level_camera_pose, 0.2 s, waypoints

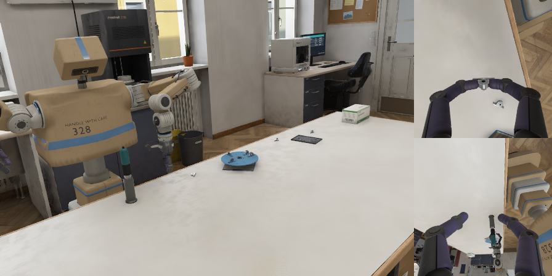R -654 367 978, 39 90 21, -44 -1 90, 56, tips 0 -36 146, 0 36 146. L -206 579 1352, -1 100 0, -32 0 95, 14, tips 0 17 129, 0 -14 130. Base. Camera 643, -2 31 95, 100 7 0
R337592494539590521456499590056t500500500i500500500 L448645588499600500468500595014t500500500i500500500 B500500500

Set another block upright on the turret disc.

R337592494539590520456499590056 L449638588499600500468500595000t500491495i500514493
